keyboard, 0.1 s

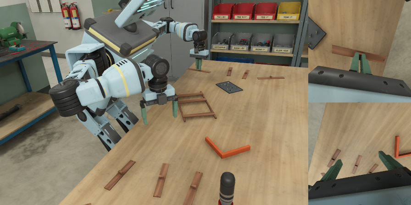R -14 501 818, 0 100 0, 95 0 32, 110. L 250 591 1555, -3 100 -5, -82 0 57, 7. Base. Camera 674, -3 47 88, 100 7 0

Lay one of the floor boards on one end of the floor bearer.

L> a6 r1 s14 e10 x7
